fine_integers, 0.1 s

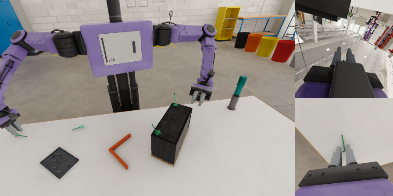R 111 -627 802, 0 0 -100, 89 -46 0, 17. L 448 242 993, 67 -74 6, 74 66 -8, 20. Base. Camera 824 -102 1334, -79 25 -56, 33 94 -4
11148,-62746,80203,-26790,-16385,-29,1711,44776,24162,99281,5797,14442,-7285,1979,0,0,0

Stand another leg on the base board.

11171,-62838,78015,-26761,-16449,-19,1711,44778,24145,99284,5793,14441,-7288,1979,4,-1,-3
